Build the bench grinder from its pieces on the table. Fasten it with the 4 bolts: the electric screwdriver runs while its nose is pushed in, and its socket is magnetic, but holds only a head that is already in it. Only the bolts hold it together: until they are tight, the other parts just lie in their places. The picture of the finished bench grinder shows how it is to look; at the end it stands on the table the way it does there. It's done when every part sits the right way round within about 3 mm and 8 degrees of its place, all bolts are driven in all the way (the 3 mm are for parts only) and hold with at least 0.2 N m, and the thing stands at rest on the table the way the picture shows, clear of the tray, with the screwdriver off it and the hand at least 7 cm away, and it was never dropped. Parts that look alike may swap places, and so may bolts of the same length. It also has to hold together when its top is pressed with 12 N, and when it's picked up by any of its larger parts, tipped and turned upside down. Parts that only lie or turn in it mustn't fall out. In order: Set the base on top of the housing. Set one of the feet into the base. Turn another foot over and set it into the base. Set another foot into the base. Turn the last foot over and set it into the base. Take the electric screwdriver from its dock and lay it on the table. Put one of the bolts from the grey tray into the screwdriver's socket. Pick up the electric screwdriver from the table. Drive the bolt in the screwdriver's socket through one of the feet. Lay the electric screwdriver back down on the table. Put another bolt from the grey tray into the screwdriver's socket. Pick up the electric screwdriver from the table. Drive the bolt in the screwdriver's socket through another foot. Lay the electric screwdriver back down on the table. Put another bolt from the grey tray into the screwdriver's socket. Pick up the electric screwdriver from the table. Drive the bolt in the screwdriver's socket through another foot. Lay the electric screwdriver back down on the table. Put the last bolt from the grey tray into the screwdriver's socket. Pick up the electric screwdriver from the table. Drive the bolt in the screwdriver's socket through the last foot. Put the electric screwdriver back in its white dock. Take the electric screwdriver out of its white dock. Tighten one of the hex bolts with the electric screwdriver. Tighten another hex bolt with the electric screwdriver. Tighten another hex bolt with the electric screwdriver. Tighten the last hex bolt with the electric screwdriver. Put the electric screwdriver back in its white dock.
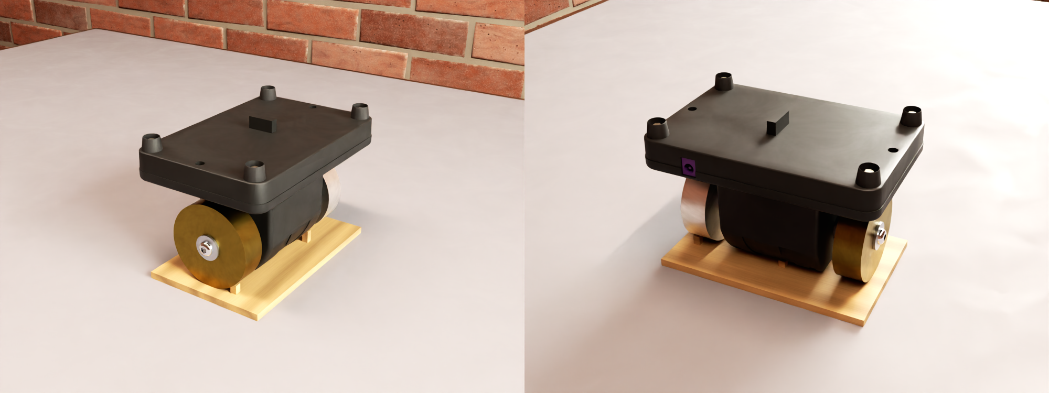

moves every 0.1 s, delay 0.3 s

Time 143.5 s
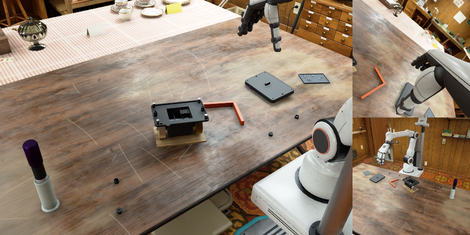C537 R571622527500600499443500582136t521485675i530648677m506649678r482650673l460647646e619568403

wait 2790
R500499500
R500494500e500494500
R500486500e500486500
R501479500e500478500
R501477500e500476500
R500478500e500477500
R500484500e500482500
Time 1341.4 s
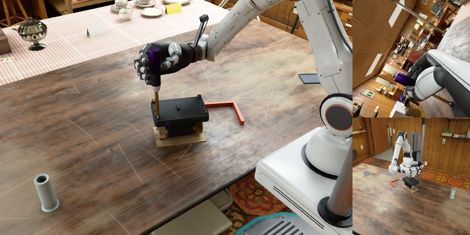C537 R484616469482486403402502517027t521538677i530586678m505586678r482586672l461583655e577557470

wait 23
R502499500
R501501500
R501501500
hold
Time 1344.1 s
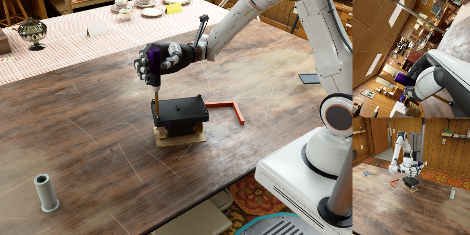C537 R484616469482486403402502517027t521538677i530586678m505586678r482586672l461583655e577557470

hold
hold
hold
hold
hold
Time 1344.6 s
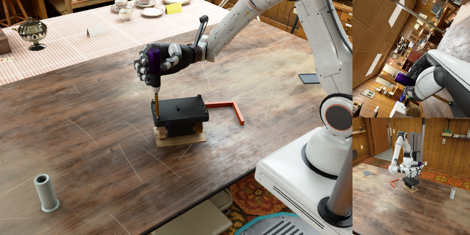C537 R484617469482486403402502517027t521538677i530586678m505586678r482586672l461583655e577557471

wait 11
Ri499478491
hold
hold
Rm501489496
hold
hold
hold
hold
hold
hold
hold
Rr500497499
hold
R502499499
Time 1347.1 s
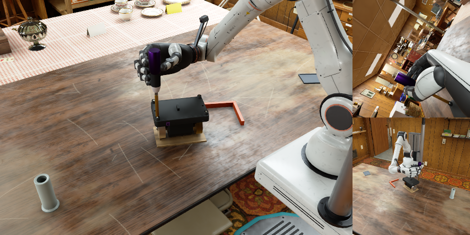C537 R484617469482486403402502517027t521538677i530586678m506586678r482586672l461583655e577557471

R502501499
R501502500
R501503500
hold
R502502499
Rr501496499
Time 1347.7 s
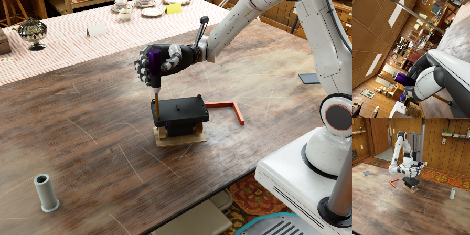C537 R484617469482486403402502518027t521538677i530586678m506586678r482585672l461583655e577557471

R502502499
Rt502537488
R501502499
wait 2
R502503499
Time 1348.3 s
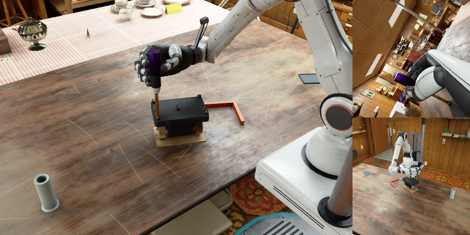C537 R484618469482485403402502518027t521538677i531586678m506586678r482585672l461583655e576558471

hold
hold
hold
hold
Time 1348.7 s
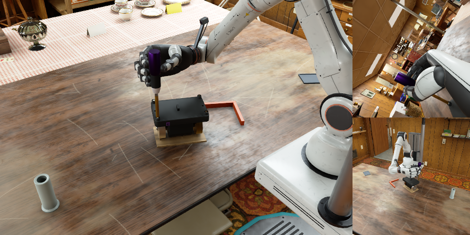C537 R484618469482485403402502518027t522538677i531586678m506586678r482585672l461583655e576558471

hold
hold
hold
hold
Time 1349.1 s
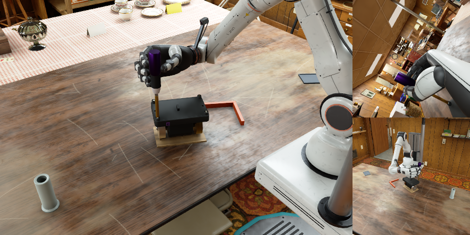C537 R484618469482485403402501518027t522538677i531586678m506586678r482585672l461583655e576558471

hold
hold
Rt501537488
hold
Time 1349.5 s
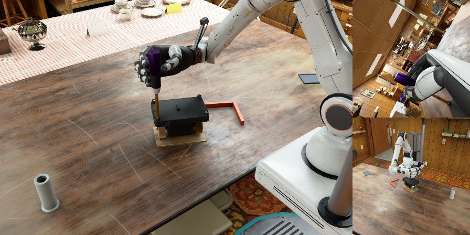C537 R484618469482485403402501518027t522538677i531586678m506586678r482585672l461583655e576558471

hold
hold
hold
hold
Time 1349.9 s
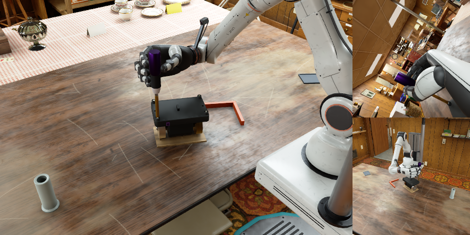C537 R484618469482485403402501518027t521538677i531586678m506586678r482585672l461583655e576558471

hold
Ri498478492
hold
hold
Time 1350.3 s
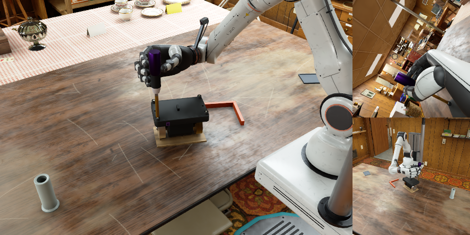C537 R484618469482485403402502518027t521538677i531586678m506586678r482585672l461583655e576558471

hold
hold
hold
hold
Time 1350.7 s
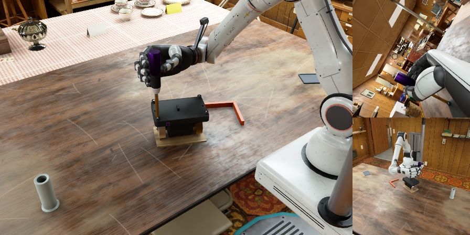C537 R484618469482485403402501518027t521538677i530587678m506586678r482585672l461583655e576558471

hold
hold
hold
hold
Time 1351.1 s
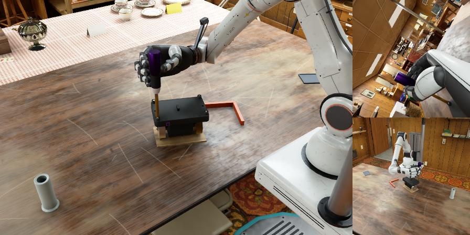C537 R484618469482485403402501518027t521538677i530587678m506586678r482585672l461583655e576558471

hold
hold
hold
hold
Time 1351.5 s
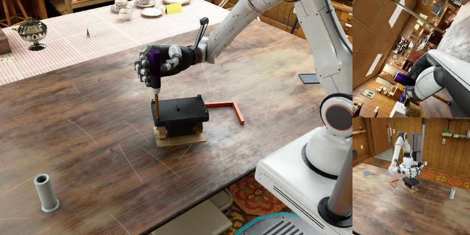C537 R484618469482485403402501518027t521538677i530587678m506586678r482585672l461583655e576558471

R502503499500500500500
R505503499501500502500
R506502499501500503500t500536488
R505502499
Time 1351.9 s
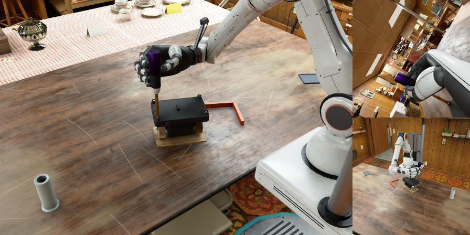C537 R484618469482485403402501518027t521538677i530587678m506586678r482585672l461583655e576558471

hold
R502503499r500496498
hold
R501502499
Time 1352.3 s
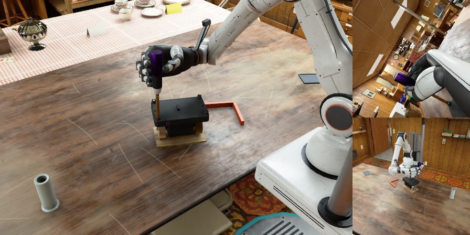C537 R485618469482485403402498518027t521538677i530587678m506586678r482585672l461583655e576558472

hold
hold
R502503499
Rr501496499
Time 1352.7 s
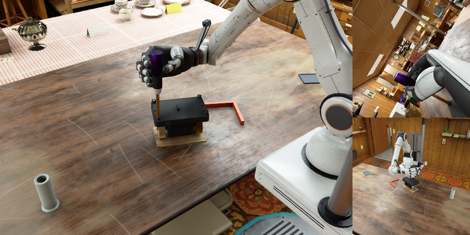C537 R485618469483485403402498518027t521538677i530587678m506586678r482585672l461583655e576558472

Rt500534489i498475490m501487494
hold
Ri499476491
Rm500489495
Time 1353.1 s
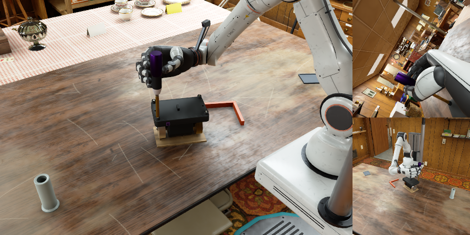C537 R485619468483485403401498517027t522540676i530589679m506587679r482586672l461583655e576558472

hold
hold
hold
hold
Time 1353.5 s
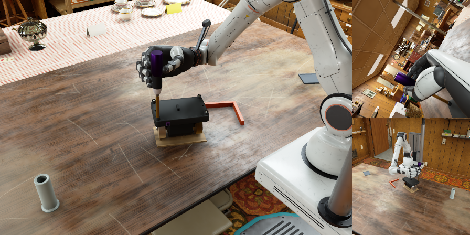C537 R485619469483485403402498518027t521538677i530587678m506586678r483585672l461583655e576558472

hold
hold
hold
hold
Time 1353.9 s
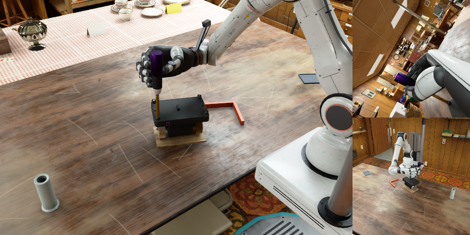C537 R485619469483485403402498518027t521538677i530587678m506586678r483585672l461583655e576558472

hold
hold
hold
hold
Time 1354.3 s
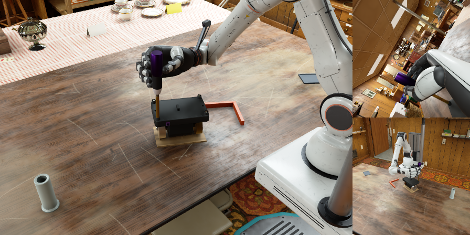C537 R485619469483485403402498518027t521538677i530587678m506586678r483585672l461583655e576558472

hold
hold
Rt499536488
hold
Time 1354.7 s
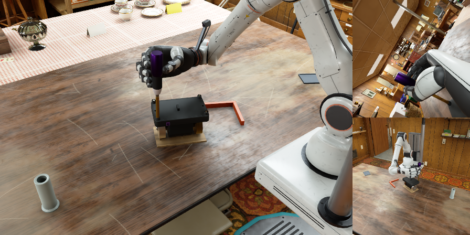C537 R485619469483485403402498518027t521538677i530587678m506586678r483585672l461583655e576558472

hold
hold
hold
hold
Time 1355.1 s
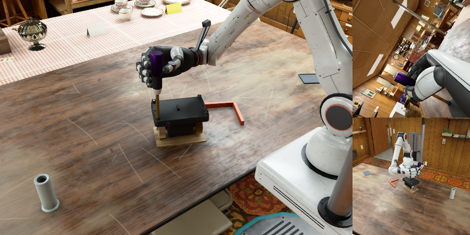C537 R485619469483485403402498518027t521538677i530587678m506586678r483585672l461583655e576558472

hold
hold
Rm501488495
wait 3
Rm500489495
hold
R502500499t499536489
R501499499
R501496500
R502494500
R502490500t501537488i499478492
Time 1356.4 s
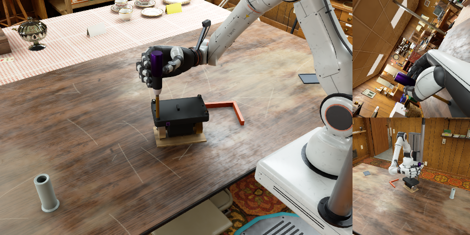C537 R485619469483485403402498518027t521538677i530587678m506586678r483585672l461583655e576558472

R501485500
R501486499
R501489499
R501493499
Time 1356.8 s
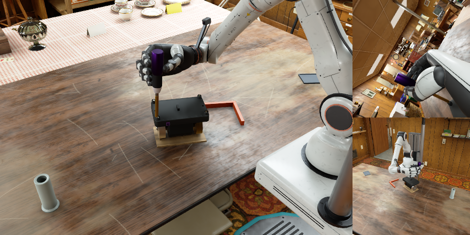C537 R486616469483485403402499518027t519537677i530585678m506586678r483586672l461583655e577557471

R502496500t503537488
hold
hold
hold
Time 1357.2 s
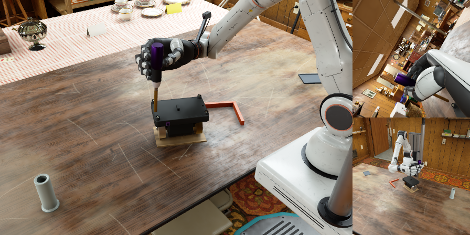C537 R485612469483486403402499518027t519537677i530585678m506586678r483586672l461583655e579555469

hold
hold
R501498499
Rt504538488
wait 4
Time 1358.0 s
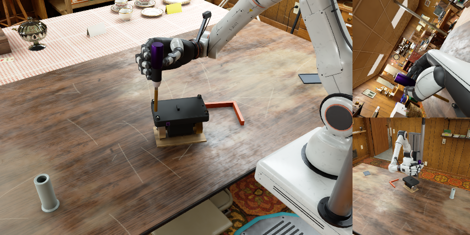C537 R485612469483485403402499518027t520537677i530586678m506586678r483586672l461583655e579555469

hold
hold
hold
Rt504538488
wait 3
Rt505538488
hold
hold
Rm501490496
hold
hold
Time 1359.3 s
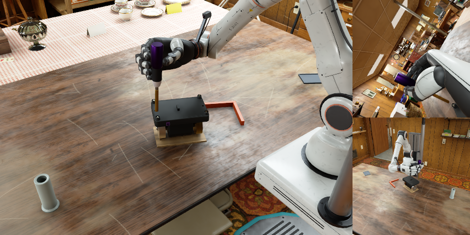C537 R485612469483485403402498518027t521537677i530586678m506586678r483585672l461583655e579555469

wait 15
Rt505538488
hold
hold
hold
hold
hold
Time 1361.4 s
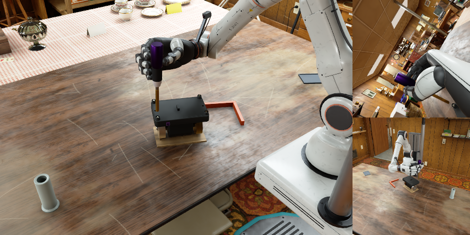C537 R485612469483485403402498518027t521537677i530586678m506586678r483585672l461583655e579555469

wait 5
Rt505538487
hold
hold
hold
Rt504537488
hold
hold
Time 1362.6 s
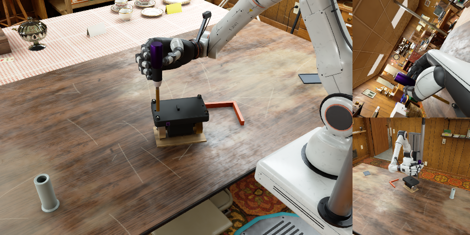C537 R485612469483485403402498518027t522537677i530586678m506586678r483585672l461583655e579555469

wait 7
Ri498477491
hold
hold
hold
hold
Rr500497499
hold
Rt503537488
